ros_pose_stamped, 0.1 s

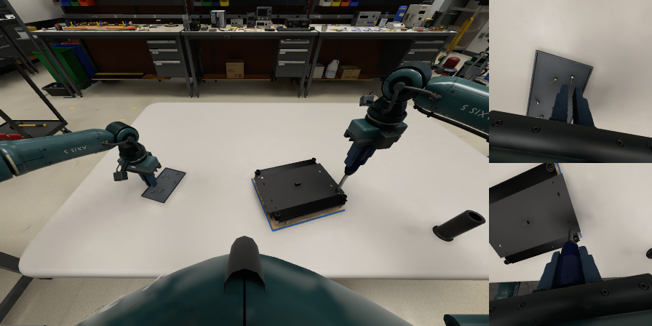R 451 -305 958, 0 0 -100, 17 -99 0, 29. L 499 334 800, 0 0 -100, 24 97 0, 9. Base. Head 0 45. Camera 110 0 1289, 71 0 -71, 0 -100 0
right_pose: {position: {x: 0.4507, y: -0.3050, z: 0.9581}, orientation: {x: -0.996, y: -0.084, z: 0.002, w: 0.001}}
right_gripper: {position: 0.0288}
left_pose: {position: {x: 0.4987, y: 0.3343, z: 0.7999}, orientation: {x: -0.122, y: -0.992, z: 0.001, w: 0.002}}
left_gripper: {position: 0.0091}
base: {forward: 0.0000, left: 0.0000, turn_left: 0.000}
head: {pan: 0.000, tilt: 0.786}

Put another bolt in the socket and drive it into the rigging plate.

right_pose: {position: {x: 0.4497, y: -0.3050, z: 0.9531}, orientation: {x: -0.996, y: -0.084, z: 0.002, w: -0.001}}
right_gripper: {position: 0.0002}
left_pose: {position: {x: 0.4990, y: 0.3342, z: 0.7999}, orientation: {x: -0.122, y: -0.992, z: 0.001, w: 0.002}}
left_gripper: {position: 0.0095}
base: {forward: 0.0000, left: -0.0002, turn_left: 0.000}
head: {pan: 0.002, tilt: 0.786}
